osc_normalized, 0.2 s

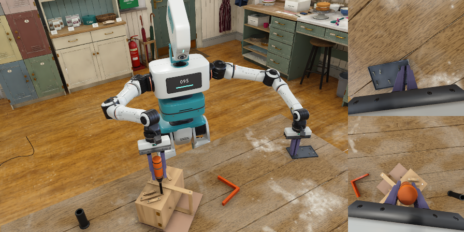R 632 -261 1029, 26 -2 -96, -5 -100 0, 37. L 457 537 779, 0 0 -100, -26 -96 0, 6. Base. Camera 1455 -338 1854, -82 16 -55, 25 97 -8

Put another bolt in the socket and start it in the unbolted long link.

[0.000, 0.000, 0.000, 0.000, 0.000, 0.000, 0.99, 0.018, 0.044, 0.050, 0.000, 0.000, 0.000, 0.90, 0.000, 0.000, 0.000]
